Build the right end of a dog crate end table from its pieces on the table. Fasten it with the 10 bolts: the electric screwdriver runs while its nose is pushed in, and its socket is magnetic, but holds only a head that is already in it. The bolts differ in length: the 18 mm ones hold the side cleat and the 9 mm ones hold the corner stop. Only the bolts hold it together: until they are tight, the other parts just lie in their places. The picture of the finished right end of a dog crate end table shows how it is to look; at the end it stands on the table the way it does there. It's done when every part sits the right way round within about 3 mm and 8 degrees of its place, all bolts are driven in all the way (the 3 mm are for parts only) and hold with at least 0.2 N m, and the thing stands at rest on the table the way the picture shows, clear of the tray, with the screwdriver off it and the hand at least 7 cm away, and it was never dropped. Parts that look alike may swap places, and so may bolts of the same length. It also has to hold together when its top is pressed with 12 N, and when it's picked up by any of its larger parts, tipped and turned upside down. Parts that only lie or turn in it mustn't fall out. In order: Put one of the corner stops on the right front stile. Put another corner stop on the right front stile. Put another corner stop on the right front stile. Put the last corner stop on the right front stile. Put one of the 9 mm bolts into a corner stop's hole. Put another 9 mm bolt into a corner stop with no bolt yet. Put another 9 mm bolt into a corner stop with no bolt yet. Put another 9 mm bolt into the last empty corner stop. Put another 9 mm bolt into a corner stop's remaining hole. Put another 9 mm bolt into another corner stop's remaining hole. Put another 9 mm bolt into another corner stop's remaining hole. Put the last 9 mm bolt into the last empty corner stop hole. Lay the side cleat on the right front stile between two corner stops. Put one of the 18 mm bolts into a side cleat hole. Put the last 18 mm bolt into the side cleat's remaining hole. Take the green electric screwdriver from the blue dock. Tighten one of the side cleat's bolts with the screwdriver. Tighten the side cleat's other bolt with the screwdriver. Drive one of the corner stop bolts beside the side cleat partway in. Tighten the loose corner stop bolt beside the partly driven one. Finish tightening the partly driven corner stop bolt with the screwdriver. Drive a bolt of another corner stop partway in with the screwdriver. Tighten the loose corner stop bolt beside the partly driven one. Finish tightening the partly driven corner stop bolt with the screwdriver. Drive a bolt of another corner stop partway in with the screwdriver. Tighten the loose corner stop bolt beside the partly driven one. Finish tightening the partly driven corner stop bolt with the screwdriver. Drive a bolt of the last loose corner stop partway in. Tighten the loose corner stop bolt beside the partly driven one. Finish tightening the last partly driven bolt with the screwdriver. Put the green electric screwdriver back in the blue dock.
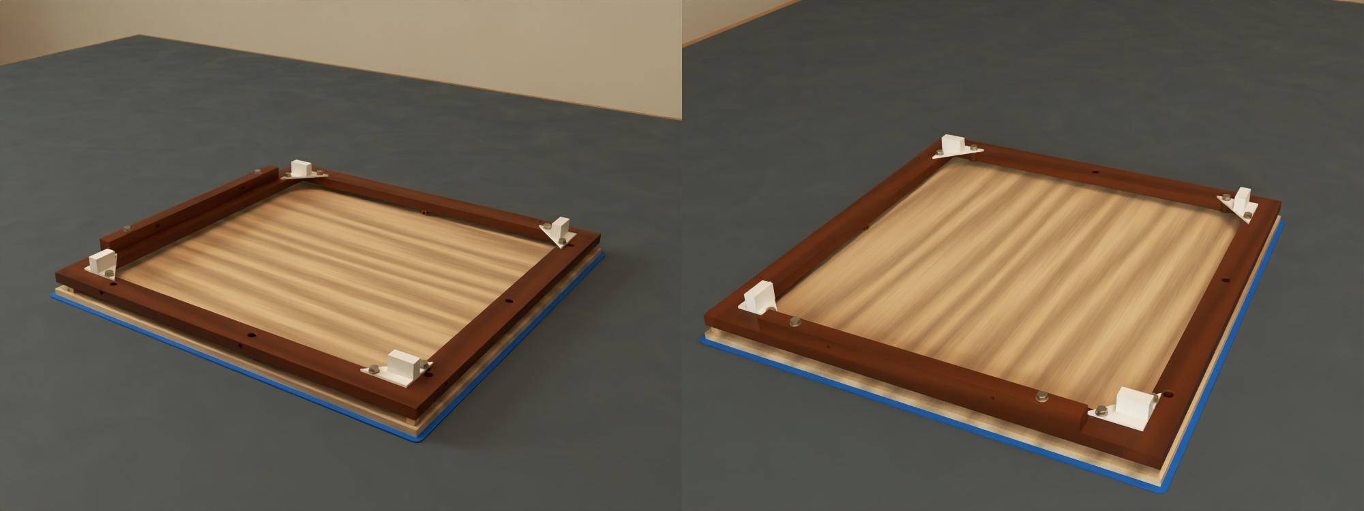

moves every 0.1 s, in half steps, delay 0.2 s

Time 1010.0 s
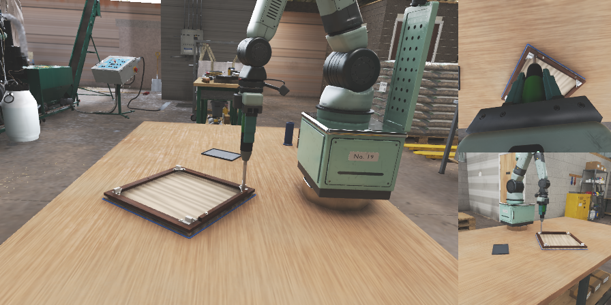C517 R521552462500600501513501401035e552418471

hold
hold
hold
hold
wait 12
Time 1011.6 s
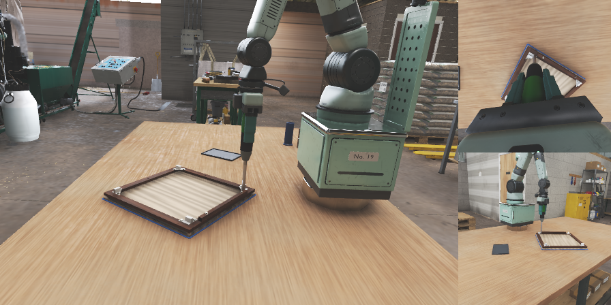C517 R521552462500600501513501401035e552418471

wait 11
R500504500
R500506500
R501506499
R501506499
R500508500
hold
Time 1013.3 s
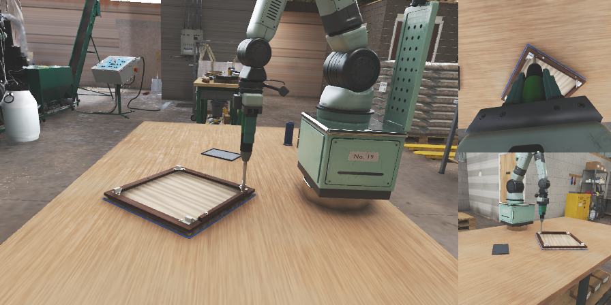C517 R521552462500600501512501401035e552418471

R500506500
hold
R500506500
hold
